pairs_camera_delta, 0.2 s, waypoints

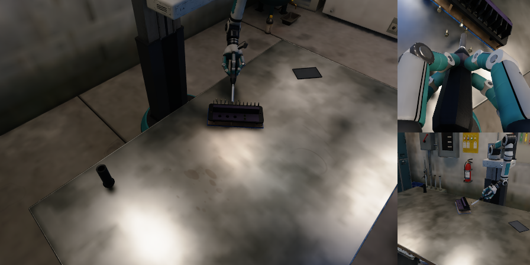R 182 -320 1404, -2 99 -10, -94 2 34, 26, tips 0 -22 143, 15 -5 143, 5 17 142, -19 15 144, -25 -11 145. Base. Camera 973, -1 -65 -76

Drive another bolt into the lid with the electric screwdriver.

position x=-19 y=+12 z=-12 rotation rx=+0.8 ry=-3.8 rz=-4.3 grip=-15 thumb thumb_x=-3 thumb_y=+24 thumb_z=-17 index index_x=-26 index_y=+7 index_z=-20 middle middle_x=-9 middle_y=-25 middle_z=-18 ring ring_x=+22 ring_y=-34 ring_z=-31 little little_x=+38 little_y=+17 little_z=-31 | base forward=+0 left=+0 turn_left=+0.0
